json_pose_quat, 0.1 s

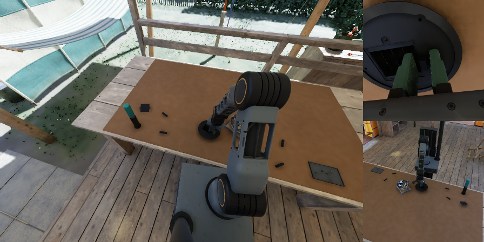R 435 26 35, 0 0 -100, -49 -87 0, 20. Base. Head 8 56. Camera 10 176 736, 55 8 -83, 14 -99 0
{"arm": {"position": [0.435, 0.026, 0.035], "rotation": [0.001, -0.967, 0.253, 0.002], "gripper": 0.020}, "base": [0.000, 0.000, 0.000], "head": [0.137, 0.977]}

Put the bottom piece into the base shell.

{"arm": {"position": [0.435, 0.026, 0.033]}}
